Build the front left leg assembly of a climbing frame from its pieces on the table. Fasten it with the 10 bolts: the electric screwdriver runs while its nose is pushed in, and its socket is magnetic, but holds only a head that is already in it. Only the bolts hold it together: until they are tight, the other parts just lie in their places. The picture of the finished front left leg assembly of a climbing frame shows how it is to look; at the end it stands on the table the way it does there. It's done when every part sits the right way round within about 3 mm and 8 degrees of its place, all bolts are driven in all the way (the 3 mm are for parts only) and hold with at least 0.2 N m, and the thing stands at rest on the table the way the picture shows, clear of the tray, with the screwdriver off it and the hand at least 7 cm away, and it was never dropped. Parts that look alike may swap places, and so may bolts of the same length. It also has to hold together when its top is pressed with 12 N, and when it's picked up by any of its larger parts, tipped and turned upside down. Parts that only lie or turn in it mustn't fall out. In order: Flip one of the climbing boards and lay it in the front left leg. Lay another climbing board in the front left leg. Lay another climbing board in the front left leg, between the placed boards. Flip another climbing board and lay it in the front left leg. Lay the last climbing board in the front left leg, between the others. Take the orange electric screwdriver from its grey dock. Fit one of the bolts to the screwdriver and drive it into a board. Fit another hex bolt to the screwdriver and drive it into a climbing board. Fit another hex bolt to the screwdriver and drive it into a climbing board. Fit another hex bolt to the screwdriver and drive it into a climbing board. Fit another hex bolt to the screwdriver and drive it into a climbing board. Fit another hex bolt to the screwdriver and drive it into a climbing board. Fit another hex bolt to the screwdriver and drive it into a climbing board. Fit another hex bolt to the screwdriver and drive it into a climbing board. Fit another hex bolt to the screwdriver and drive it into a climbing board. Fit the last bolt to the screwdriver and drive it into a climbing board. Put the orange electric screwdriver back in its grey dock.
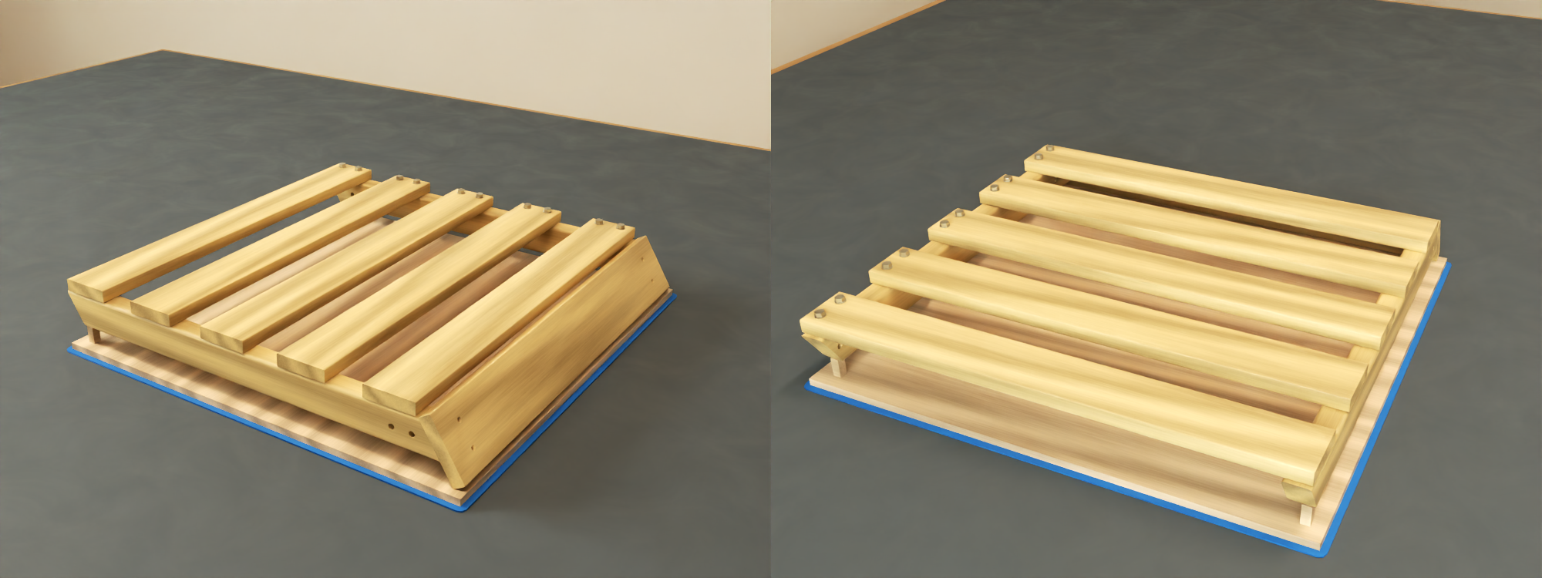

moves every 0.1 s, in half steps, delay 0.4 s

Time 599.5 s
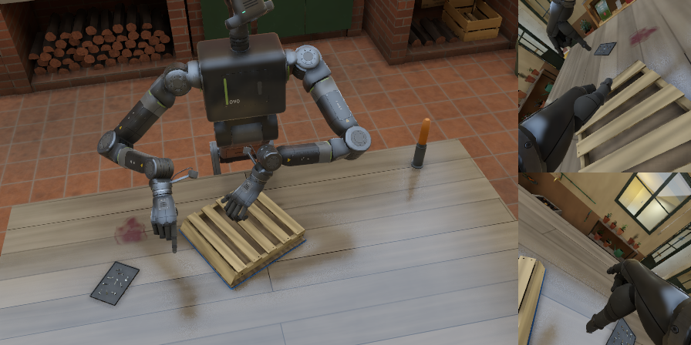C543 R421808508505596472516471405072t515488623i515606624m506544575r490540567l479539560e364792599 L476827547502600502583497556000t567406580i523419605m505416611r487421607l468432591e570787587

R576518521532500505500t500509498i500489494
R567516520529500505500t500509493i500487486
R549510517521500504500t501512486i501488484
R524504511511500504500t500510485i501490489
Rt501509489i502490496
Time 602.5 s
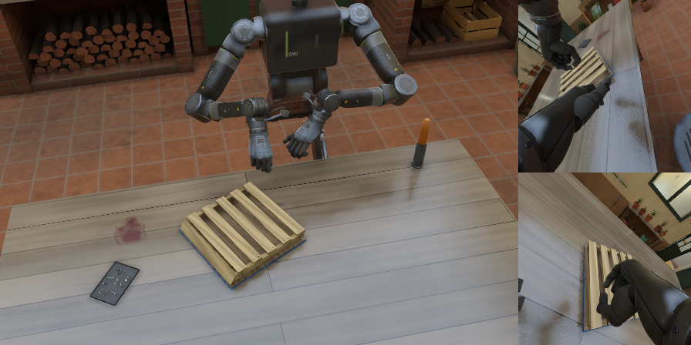C543 R495813591500600497517497401002t517534607i518560608m506543574r490540566l478539560e433797660 L532827625502600502583497556000t564405580i523419605m505416611r487422606l469432591e623787663

B485515500
B492508500
hold
hold
hold
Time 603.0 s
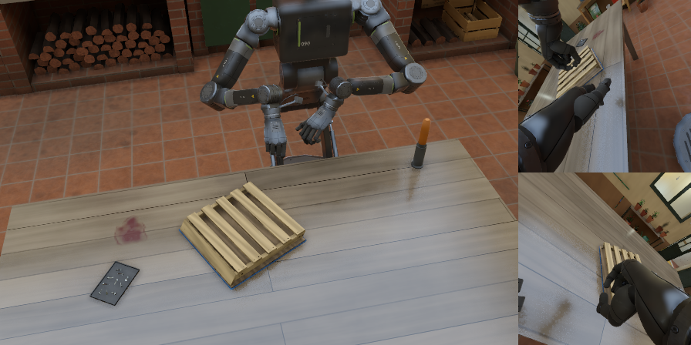C543 R507813608500600497517497401002t517534607i518560608m506543574r490540566l478539560e446797678 L544827643502600502583497556000t564405580i523419605m505416611r487422606l469432591e637787681

hold
hold
hold
hold
hold
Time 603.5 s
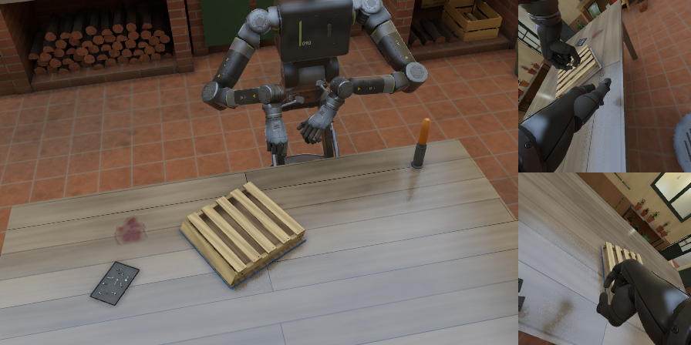C543 R507814609500600498517498401002t517534607i518560608m506543574r490540566l478539560e448797680 L545827643502600502582497556000t564405580i523419605m505416611r487422606l469432591e638787684

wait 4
L503490503
L504478502499500498500
L518464501495500494500
L537458498488498489500
L563464496481496479500
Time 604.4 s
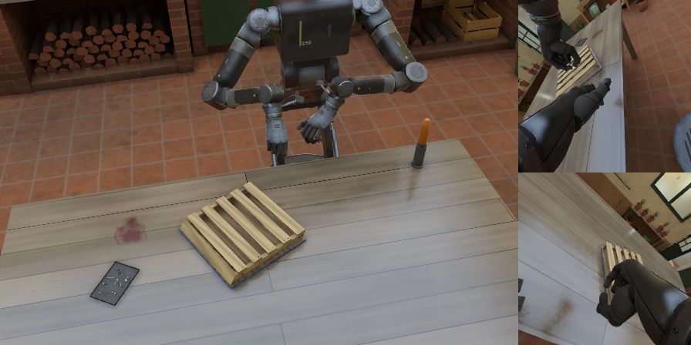C543 R507813609500600498517498401002t517534607i518560608m506543574r490540566l478539560e448797680 L545827643502600502582497556000t564405580i523419605m505416611r487422606l469432591e638787684

L585474494473496473500
L597484494469496468500
L605488493468494467500
L605490493468494467500
L606492492468496467500e554474539
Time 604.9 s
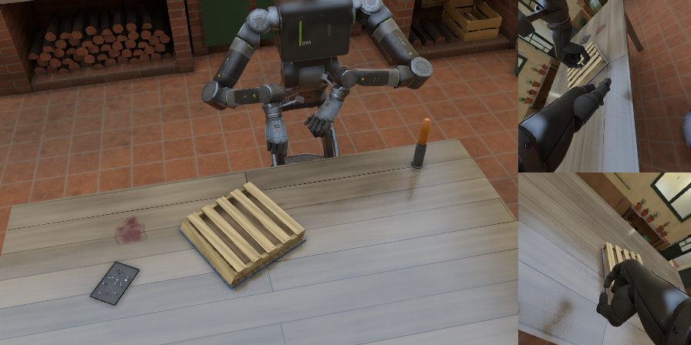C543 R507813609500600498517498401002t517534607i518560608m506543574r490540566l478539560e448797680 L555819642513599492581494558000t564405580i523419605m505416611r487422606l469432591e642782683

L607492489465496466500
L607494489465496466500
L604496489467496468500
L604492486465496466500
L604494486465496466500e543484560
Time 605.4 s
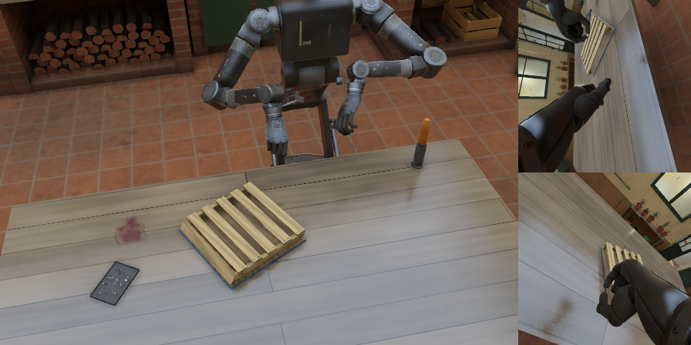C543 R507813609500600498517498401002t517534607i518560608m506543574r490540566l478539560e448797680 L583815638541585466576489564000t564405580i523419605m505416611r487422606l469432591e656775691

L605496487467496468500
L605496487465496469500
L601496488466498471500
L581496489473500476500
L555496492481500482500
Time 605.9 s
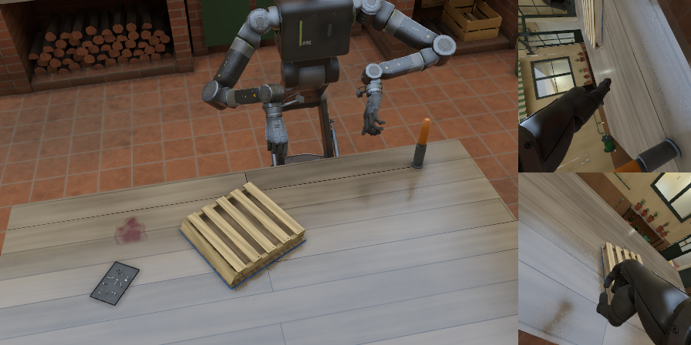C543 R508813609500600498517498401002t517534607i518560608m506543574r490540566l478539560e448797680 L611811634563555446570489570000t564405580i523419605m505416611r487422606l469432591e669772706

L529498495490498490500
L512498498
L502498499499500498500
L498498501
hold
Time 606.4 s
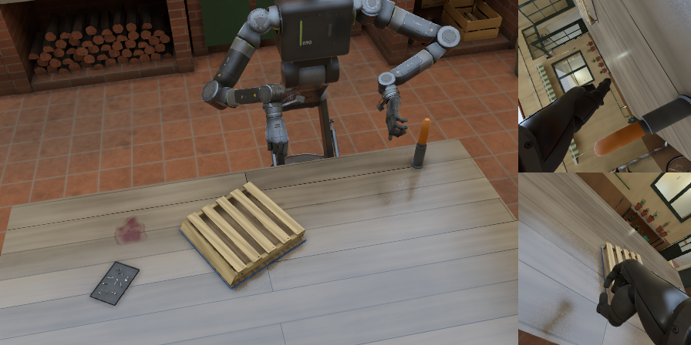C543 R508813609500600498517498401002t517534607i518560608m506543574r490540566l478539560e448797681 L631809631572527437567492573000t564405580i523419605m505416611r487422606l469432591e676769720

hold
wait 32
L504500499
L512502496e503490500
L527506492
L543510483
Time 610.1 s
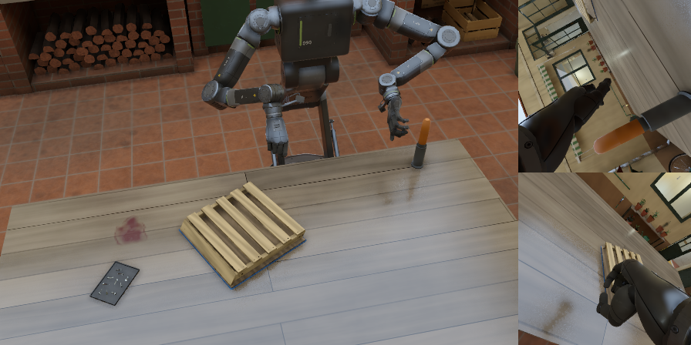C543 R508813609500600498517498401002t517534607i518560608m506543574r490540566l478539560e448797681 L632809631573526437567492574000t564405580i523419605m505416611r487422606l469432591e676769721

L556514481
L559512484
L554510490
L547508498
L538504503
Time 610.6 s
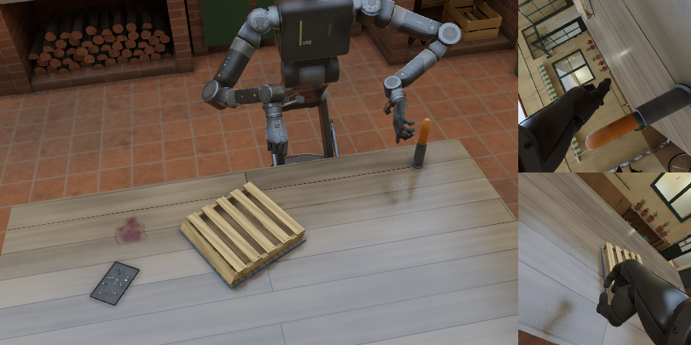C543 R508813609500600498517498401002t517534607i518560608m506543574r490540566l478539560e448797681 L639811628573526437567492574000t564405580i523419605m505416611r487422606l469432591e677767723

L533502507
L526502507
L519502508
L511500504
hold
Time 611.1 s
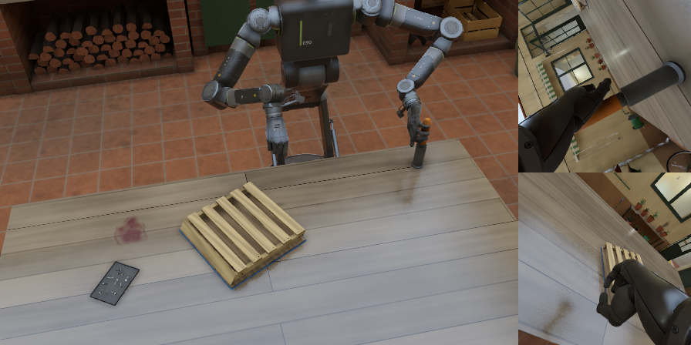C543 R508813609500600498517498401002t517534607i518560608m506543574r490540566l478539560e448797681 L651814627573526437567492574000t564405580i523419605m505416611r487422606l469432591e679764728

hold
hold
hold
Li500509495m500510495r500510495l501507496
Li500513493m500515492r501514492l501510493
Li499513493m500514492r501513492l501510493
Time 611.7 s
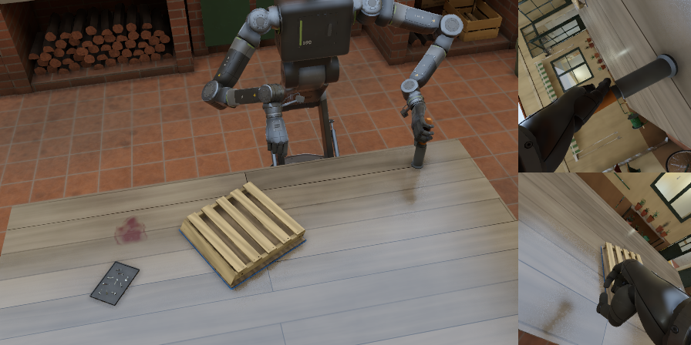C543 R508813609500600498517498401002t517534607i518560608m506543574r490540566l478539560e448797681 L655814628573526437567492574000t564404580i523419605m505416611r487422606l469432591e680762731

Li500499501m500512491r501511491l500498502
Lm500511490r500510490
Lm500509489r500508489
L500500500i500502499m500501499r500505493l500501499
L500500497i500504498m500502498r500501498l500503497
Li500505497m500502497r500501498
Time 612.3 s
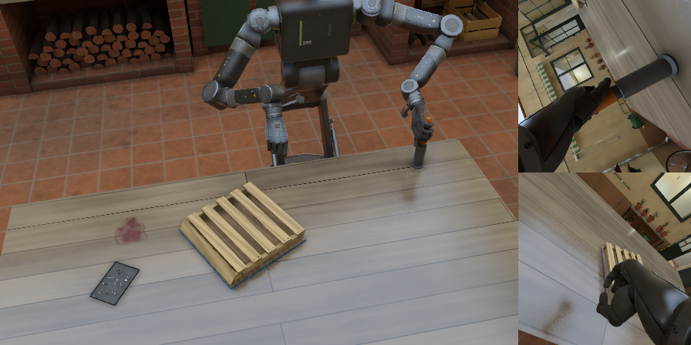C543 R507813609500600498517498401002t517534607i518560608m506543574r490540566l478539560e448797681 L655814627573526437567492574000t565404579i522430600m505433601r488438596l469441586e680762731

L500500497i500505497r500502497l500503498
L499500496i499506496m500503496l501503498
L499500496i499506496m500503496r500502496l501503497
L498500494i500506496m500503496r500502496l501503497
hold
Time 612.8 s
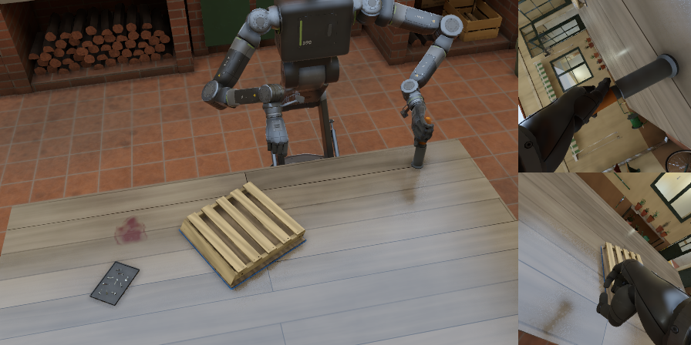C543 R508813609500600498517498401002t517534607i518560608m506543574r490540566l478539560e448797681 L655814627573526437567492574000t564404579i523430600m505440594r488445588l469438587e680762731

L500500497m500502496r500502497l500502499
Li500504497m500502496l500501499
Lm500502496r500502497l500501499
Lm500502496l500501499
Li499503497m500502496r500502497
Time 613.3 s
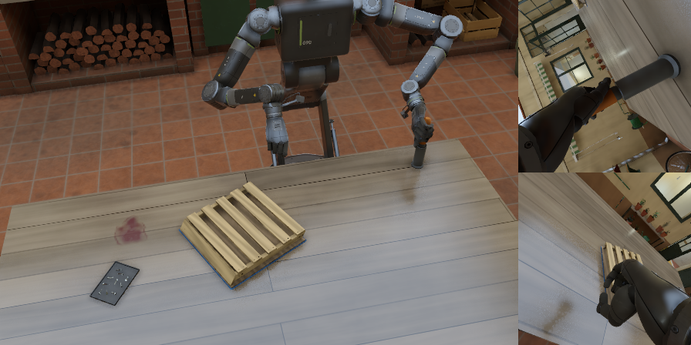C543 R508813609500600498517498401002t517534607i518560608m506543574r490540566l478539560e448797681 L655814626573527436567492574000t565404579i523436597m505444591r488449585l470442583e680763730

Li499503497m500502496l500501499
Li500503497m500502496l500501499
Li500503497m500502496r500501497
L500496500i500503497m500502496r500501497l500501499
L500488500i500503497m500502496r500501497
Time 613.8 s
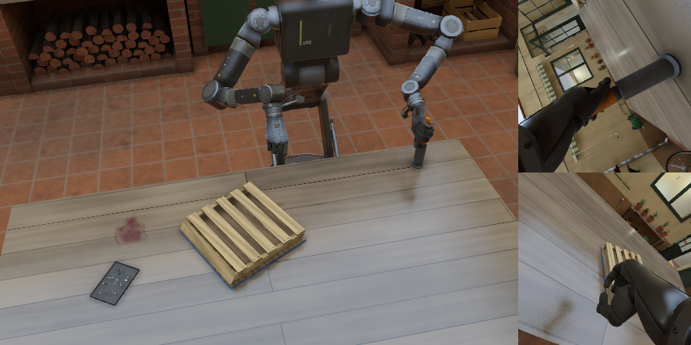C543 R508813609500600498517498401002t517534607i518560608m506543574r490540566l478539560e448797681 L655814626572527436567492573000t565404579i522438596m505447589r488452583l470444582e680763730

L498474501i500503497m500502496r500501497l500501499
L498458501i500503497m500502496r500501497l500501499
L497444500498500501500i500503497m500502496r500501497
L498432501i500503497r500501497l500501499
L498420501i500503497m500502496r500501497
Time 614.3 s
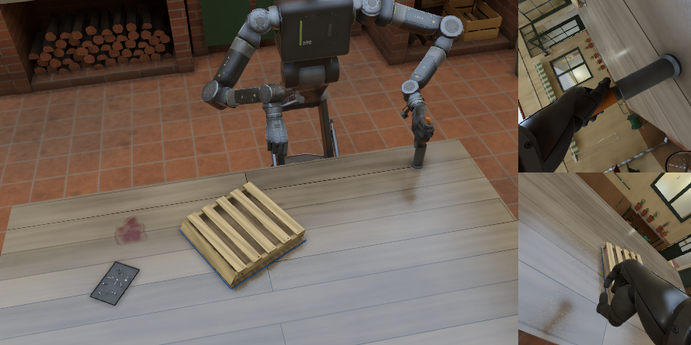C543 R508813609500600498517498401002t517534607i518560608m506543574r490540566l478539560e448797681 L655814626573527437567492574000t564404578i522441595m505450588r488454581l470445580e680763730

L501410502i500503497r500501497l500501499
L497406500i500503497m500502496r500501497
L484414500500498500500i500503497m500502496r500501497l500501499e504470502
L462430494m500501495r500501497
L438450486500496500500i500503496m500501495r500501497l501501499
